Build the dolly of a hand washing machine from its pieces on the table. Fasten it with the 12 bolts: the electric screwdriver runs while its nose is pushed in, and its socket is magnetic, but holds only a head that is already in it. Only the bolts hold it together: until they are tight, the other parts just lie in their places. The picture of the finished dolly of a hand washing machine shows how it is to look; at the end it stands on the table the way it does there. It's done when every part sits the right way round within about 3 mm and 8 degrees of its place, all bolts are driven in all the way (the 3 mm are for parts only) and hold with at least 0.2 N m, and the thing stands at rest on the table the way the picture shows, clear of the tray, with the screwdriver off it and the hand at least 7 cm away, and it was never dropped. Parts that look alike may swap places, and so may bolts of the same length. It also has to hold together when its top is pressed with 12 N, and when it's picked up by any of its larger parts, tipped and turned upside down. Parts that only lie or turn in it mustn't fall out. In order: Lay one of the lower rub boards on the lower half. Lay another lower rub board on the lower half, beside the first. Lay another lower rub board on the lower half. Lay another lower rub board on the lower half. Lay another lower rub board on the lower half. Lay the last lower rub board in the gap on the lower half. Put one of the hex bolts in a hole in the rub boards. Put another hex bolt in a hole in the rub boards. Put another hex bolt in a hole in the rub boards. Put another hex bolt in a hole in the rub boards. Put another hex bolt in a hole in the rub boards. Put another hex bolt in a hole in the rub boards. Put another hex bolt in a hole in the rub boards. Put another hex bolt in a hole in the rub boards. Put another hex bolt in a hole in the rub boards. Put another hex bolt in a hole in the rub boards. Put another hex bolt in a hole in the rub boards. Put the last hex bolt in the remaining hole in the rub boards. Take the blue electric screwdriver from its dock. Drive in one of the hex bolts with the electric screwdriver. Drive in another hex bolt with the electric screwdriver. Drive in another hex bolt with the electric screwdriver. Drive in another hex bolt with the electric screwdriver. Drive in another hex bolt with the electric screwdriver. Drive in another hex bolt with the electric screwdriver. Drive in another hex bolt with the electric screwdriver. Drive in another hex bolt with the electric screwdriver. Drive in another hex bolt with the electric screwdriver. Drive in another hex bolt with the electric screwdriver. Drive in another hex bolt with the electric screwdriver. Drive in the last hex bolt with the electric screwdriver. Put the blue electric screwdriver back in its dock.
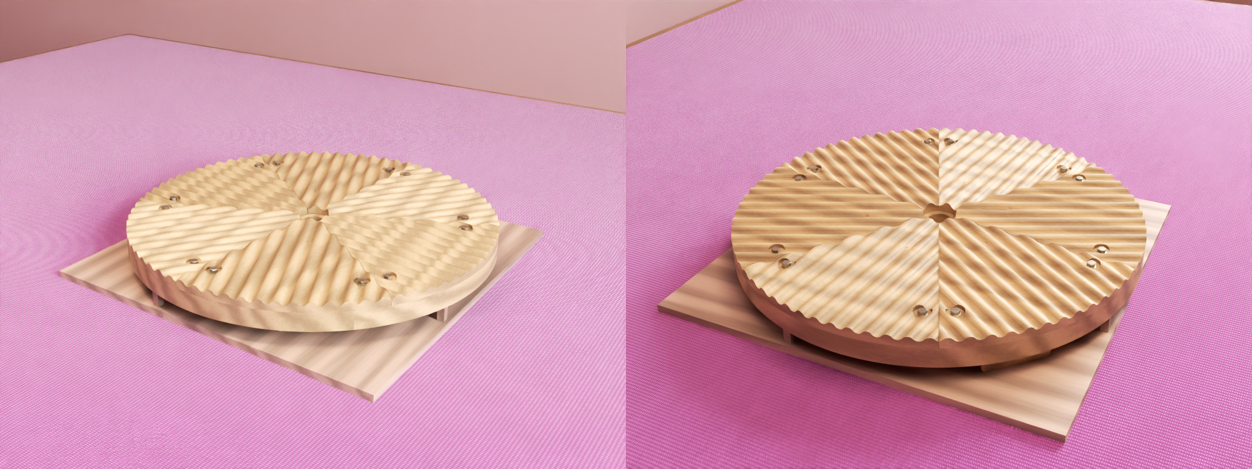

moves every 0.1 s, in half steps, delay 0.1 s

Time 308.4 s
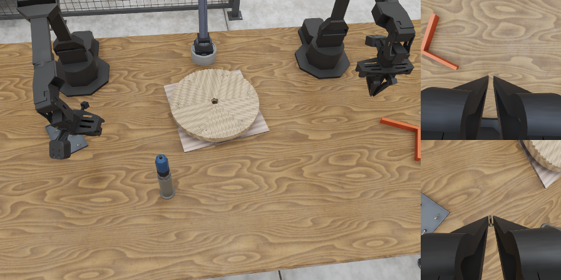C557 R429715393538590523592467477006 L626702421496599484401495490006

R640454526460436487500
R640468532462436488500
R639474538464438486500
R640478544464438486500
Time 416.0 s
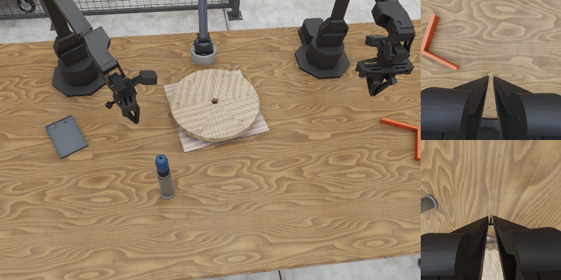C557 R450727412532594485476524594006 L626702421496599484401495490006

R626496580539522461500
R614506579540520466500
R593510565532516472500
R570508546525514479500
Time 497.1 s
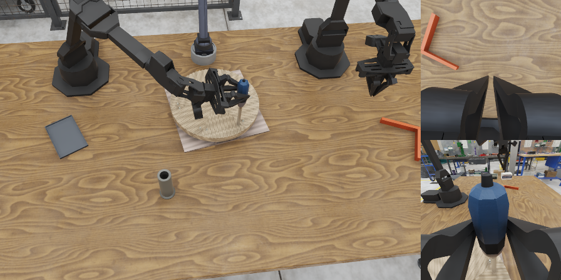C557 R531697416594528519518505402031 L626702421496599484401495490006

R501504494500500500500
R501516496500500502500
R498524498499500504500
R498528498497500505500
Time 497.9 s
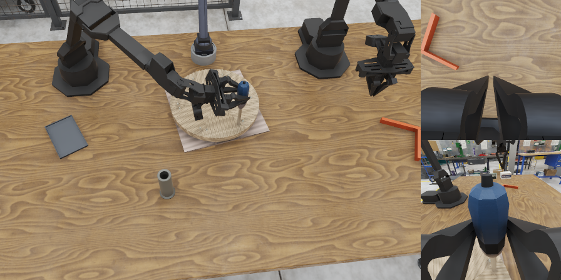C557 R532698415594528519518507402031 L626702421496599484401495490006

hold
R497530497
hold
R497530497
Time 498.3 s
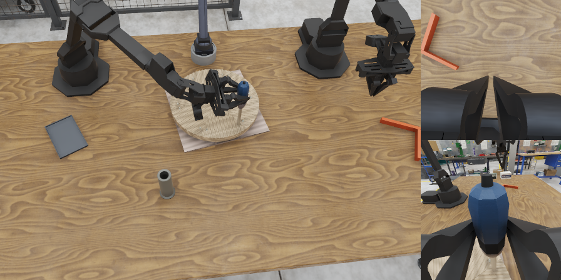C557 R532698415594528519518506402031 L626702421496599484401495490006

hold
R497530497
hold
R497530497
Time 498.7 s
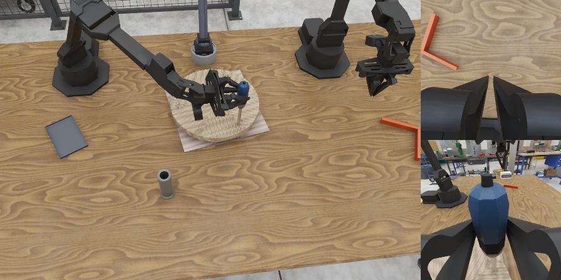C557 R532698415594528519518506402031 L626702421496599484401495490006

hold
R497530497
hold
R497530497
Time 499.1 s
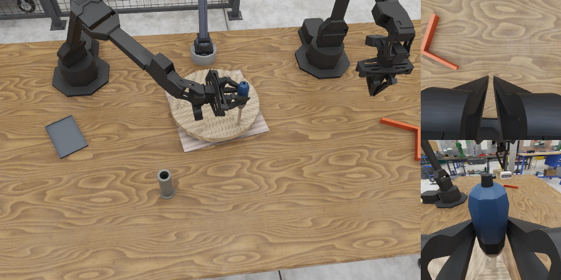C557 R532698416594528519518506402031 L626702421496599484401495490006

hold
hold
R497530497
hold
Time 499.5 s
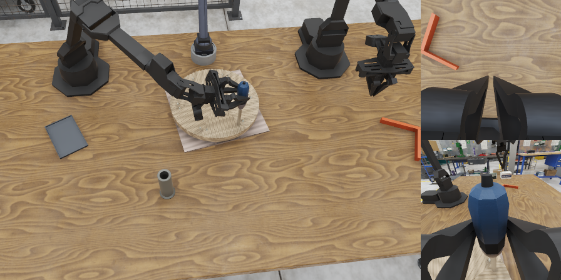C557 R532698416594528519518506402031 L626702421496599484401495490006

R497530497
hold
R497532495
hold
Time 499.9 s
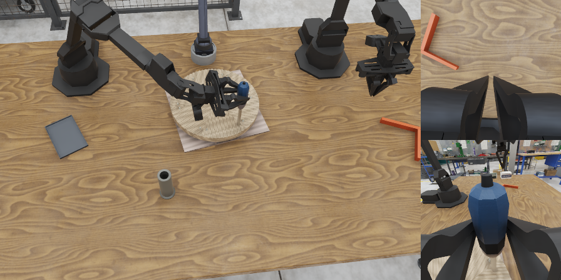C557 R532698416594528519518506402031 L626702421496599484401495490006

hold
hold
hold
hold
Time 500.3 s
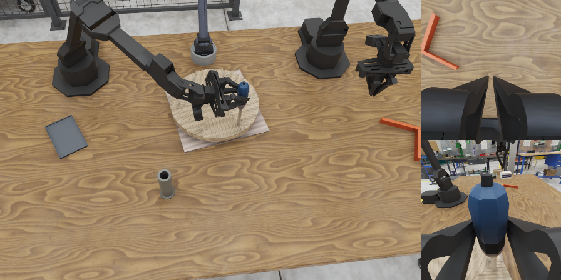C557 R532699415594528519518506402031 L626702421496599484401495490006

R497532497
hold
hold
hold
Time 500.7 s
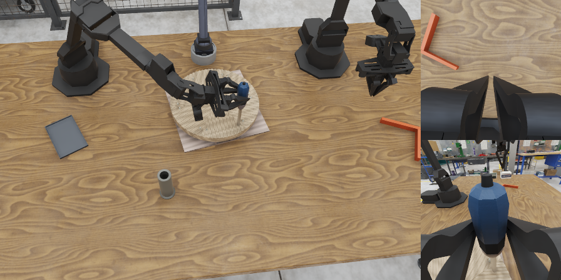C557 R532699415594528519518506402031 L626702421496599484401495490006

R497532497
hold
R497532497
hold
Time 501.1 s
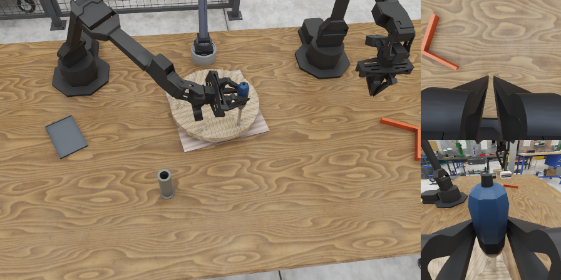C557 R532699415594528519518506402031 L626702421496599484401495490006

hold
hold
hold
hold
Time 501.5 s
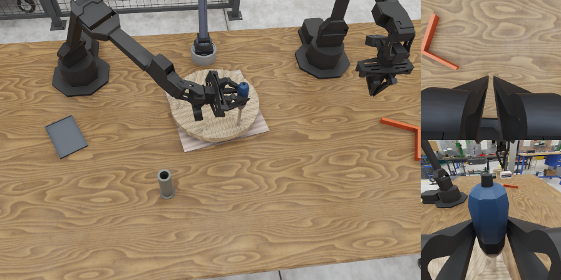C557 R532699415594528519518506402031 L626702421496599484401495490006

hold
hold
hold
hold
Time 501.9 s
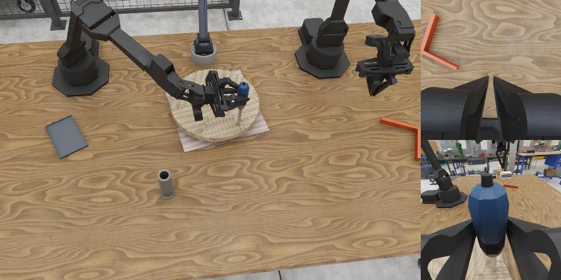C557 R532699415594528519518507402031 L626702421496599484401495490006

R497528497
R497518495495500503500
R497502495494500501500
R497482497492500498500
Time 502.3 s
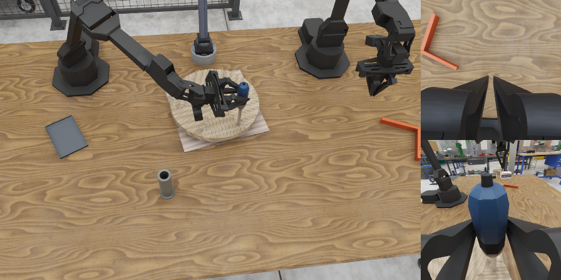C557 R532699415594528519518507402031 L626702421496599484401495490006

R496462499493500494500
R498446500493500492500
R500436502494500491500
R500428502
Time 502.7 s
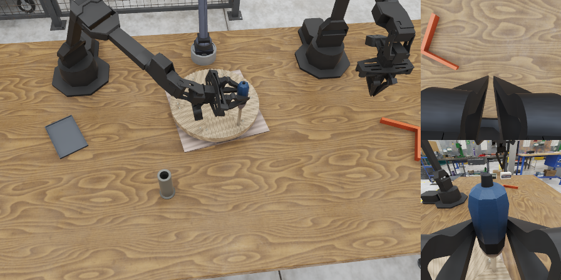C557 R531698415594528519517507402031 L626702421496599484401495490006

R499422504494500489500
R498416502
R496410499
R496400501
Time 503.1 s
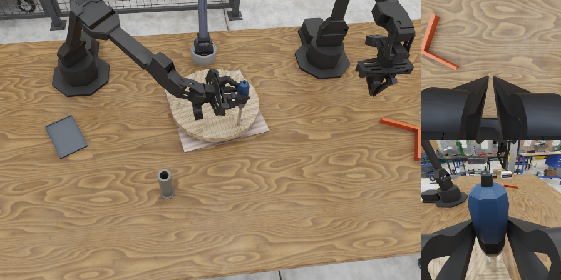C557 R532697416594528519518506402031 L626702421496599484401495490006

R493396503495500487500
R495398505
R495404505
hold
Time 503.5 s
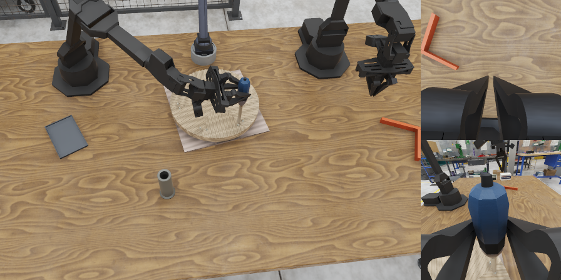C557 R532694416594528519518507402031 L626702421496599484401495490006

hold
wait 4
R497426505
R508440510496498491500
R521454517497496493500
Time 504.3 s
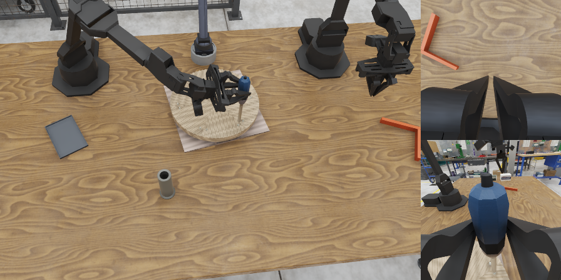C557 R532693416594528519518507402031 L626702421496599484401495490006

R532458521499494494500
R536468524499492496500
R528472520
R516466512
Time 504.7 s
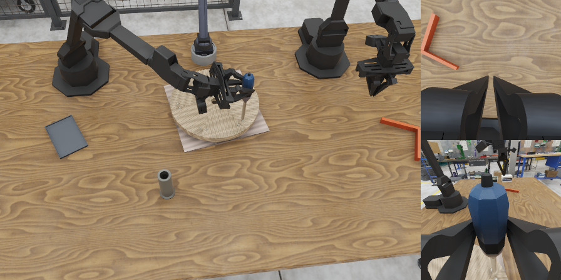C557 R536691418594528522520508402031 L626702421496599484401495490006

hold
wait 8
R500462500498500491500
R497454503496500491500
R493450505494500489500
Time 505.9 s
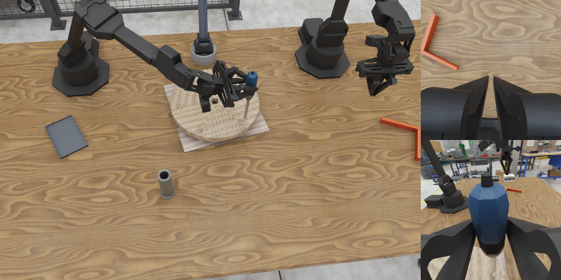C557 R537691419593528522521507403031 L626702421496599484401495490006

R491452506
R491460506494502491500
R495472503495502493500
R498478502497502493500
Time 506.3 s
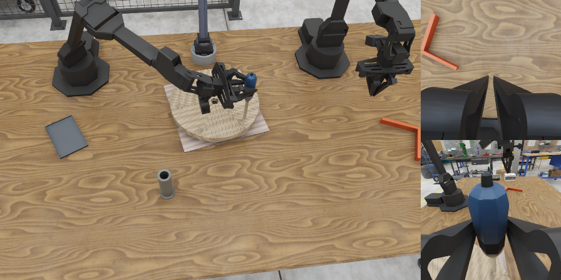C557 R536694419593529523522507403031 L626702421496599484401495490006

R502480502499502494500
R502484500
R502484500
R502486500
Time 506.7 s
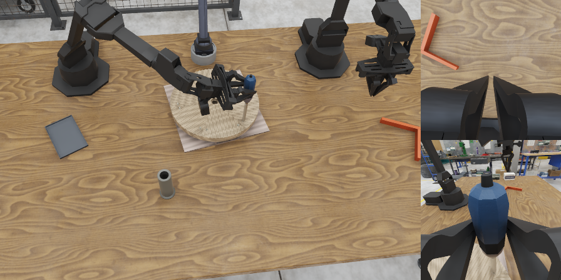C557 R536695419593528522521506402031 L626702421496599484401495490006

R502486500
R500488500498500498500
R500490500
R498482502497500497500
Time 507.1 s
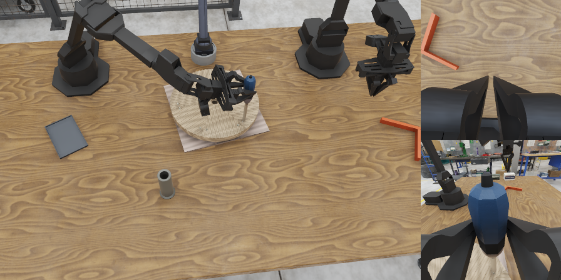C557 R536696419593528522521506402031 L626702421496599484401495490006

R493462505495500495500
R491452504493500492500
R491450504
hold
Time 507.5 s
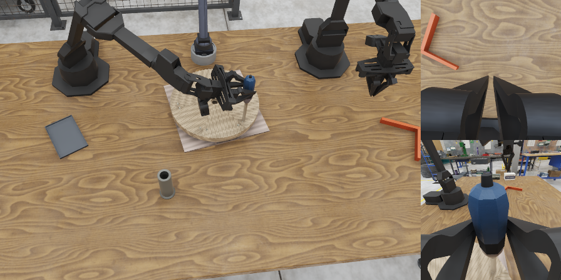C557 R536696420593528522521505402031 L626702421496599484401495490006

R493450503
hold
R495452503
R495452503
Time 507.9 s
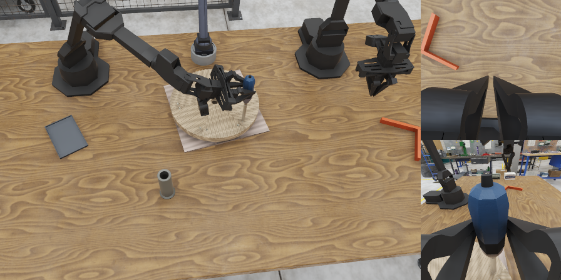C557 R536696420593529522521505402031 L626702421496599484401495490006

hold
hold
hold
hold
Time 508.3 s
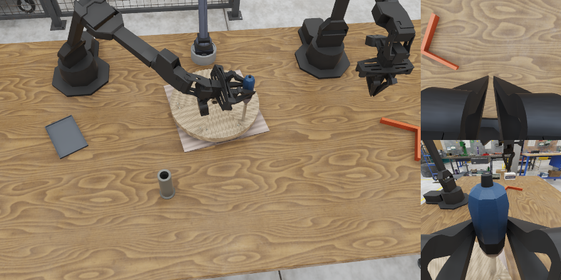C557 R536696420593529522521505402031 L626702421496599484401495490006

hold
R496456501
R495466497497500493500
R493476494501502496500
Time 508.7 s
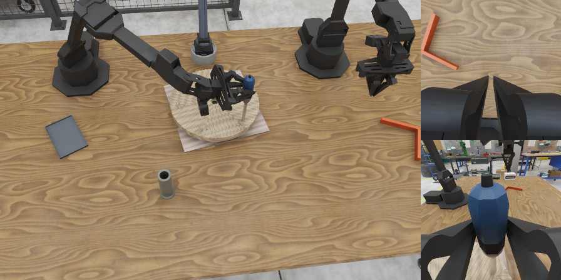C557 R536696420593528522521505402031 L626702421496599484401495490006

R492486488
R497488487
R502486490498500498500
R505476497497500495500
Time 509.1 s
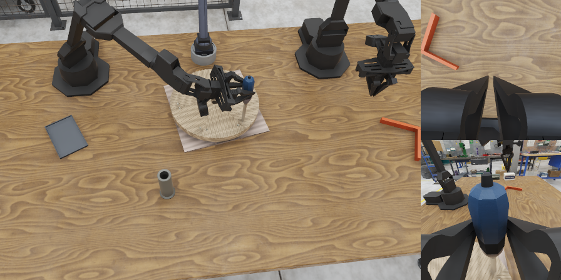C557 R535696419594528522521506402031 L626702421496599484401495490006

R501460506495500493500
R497450514
R499448516498500491500
R501456515499498494500
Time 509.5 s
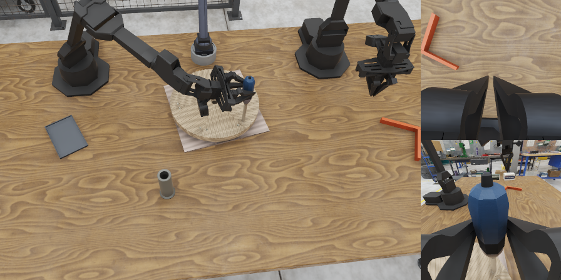C557 R535696419594528522521506402031 L626702421496599484401495490006

R505472507499498496500
R506482499
R508484493
R506484491497500495500
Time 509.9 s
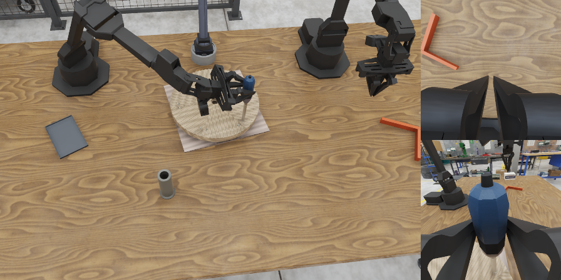C557 R536696420593528522521507402031 L626702421496599484401495490006

hold
hold
hold
hold
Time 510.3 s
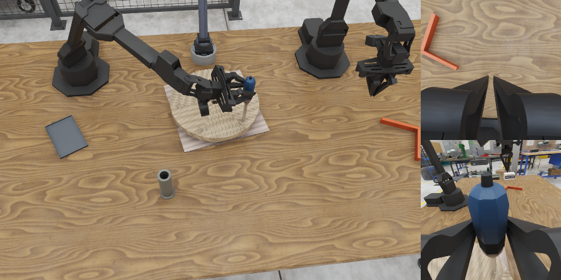C557 R536696419593528522521509403031 L626702421496599484401495490006

hold
hold
R503478497
R495462497491500492500
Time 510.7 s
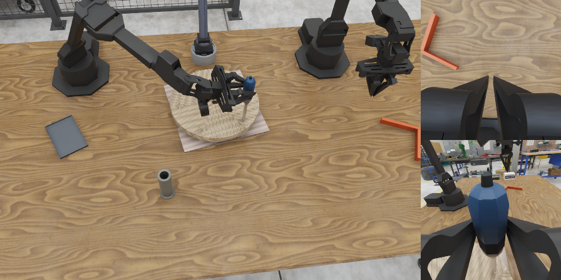C557 R536696419593528522521509403031 L626702421496599484401495490006

R488450498490500490500
R487450495490502490500
R489454496491502492500
R500470498495502495500
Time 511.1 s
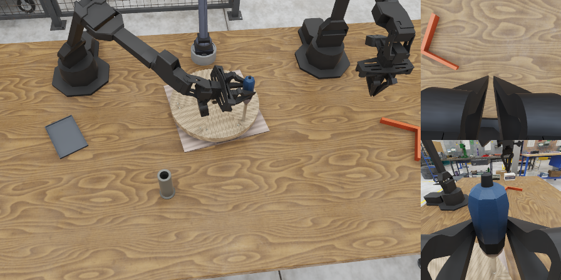C557 R535696419594527522521506402031 L626702421496599484401495490006

R507476504497500497500
R504464509497500495500
R499452512495500493500
R496450509
